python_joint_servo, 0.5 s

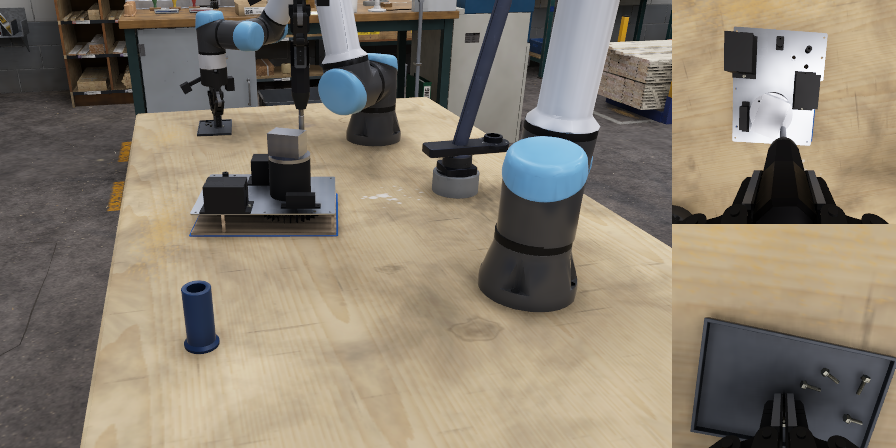R joints -43 13 129 143 90 -50, 470 -621 28, 0 0 -100, 12 -99 0, 2. L joints 38 -3 98 95 89 28, 344 27 316, 0 -2 -100, -17 -98 1, 34. Camera 562 1199 510, -22 -88 -41, -97 24 0
right.servo_j([-0.756, 0.231, 2.250, 2.489, 1.568, -0.872])
right.gripper.move(0.002)
left.servo_j([0.659, -0.061, 1.712, 1.652, 1.560, 0.486])
left.gripper.move(0.034)

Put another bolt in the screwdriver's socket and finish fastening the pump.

right.servo_j([-0.757, 0.235, 2.252, 2.494, 1.567, -0.873])
right.gripper.move(0.000)
left.servo_j([0.658, -0.059, 1.735, 1.676, 1.558, 0.485])
left.gripper.move(0.024)
